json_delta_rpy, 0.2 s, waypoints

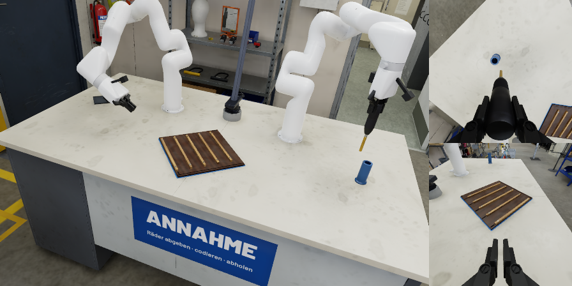R 415 -364 157, 1 85 -53, 100 0 1, 8. L 294 624 335, -1 1 -100, 80 -61 -2, 35. Camera 1533 415 805, -81 -26 -52, -35 93 7

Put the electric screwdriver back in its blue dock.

{"right": {"rotation": {"roll": 0.0, "pitch": -0.1, "yaw": 0.0}, "grip": 0.10}, "left": {"position": {"x": -2.7, "y": 31.8, "z": -13.9}, "rotation": {"roll": 0.4, "pitch": -0.3, "yaw": 1.7}, "grip": 0.00}}
